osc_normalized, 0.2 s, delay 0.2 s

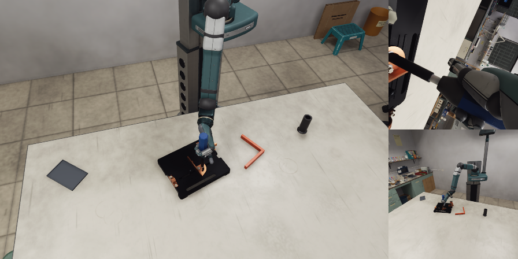R 553 -507 140, 11 -91 -39, 99 13 -2, 0, tips 64 96 79, 21 31 80, 5 28 67. Base. Camera 1060 -861 1047, -53 37 -76, 57 82 0

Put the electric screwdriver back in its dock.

[0.000, 0.000, 0.056, 0.000, 0.000, 0.000, 1.00, 0.000, 0.000, 0.000, 0.000, 0.000, 0.000, 0.000, 0.000, 0.000, 0.000, 0.000, 0.000]
